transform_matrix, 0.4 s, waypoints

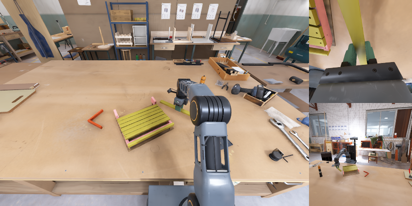R 605 -1 849, 0 0 -100, 82 -58 0, 26. Base. Camera 25 167 1382, 76 1 -65, 1 -100 0
matrix: 0.578 0.816 -0.004 0.605 0.816 -0.578 0.002 -0.001 -0.001 -0.005 -1.000 0.849; gripper: 0.026
base: 0.000 0.000 0.000

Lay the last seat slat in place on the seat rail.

matrix: 0.399 0.917 -0.002 0.584 0.917 -0.399 0.003 -0.006 0.002 -0.003 -1.000 0.887; gripper: 0.000
